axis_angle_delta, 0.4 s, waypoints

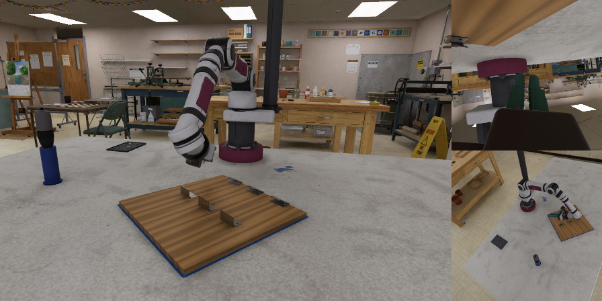R 293 -59 76, -90 -11 -43, 2 -98 20, 6. Camera 1015 151 295, -95 -20 -26, -21 98 2

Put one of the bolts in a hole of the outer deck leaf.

position: 0.6 5.7 -1.4; rotation: 0.30 0.29 0.91 26.9; gripper: 0.7
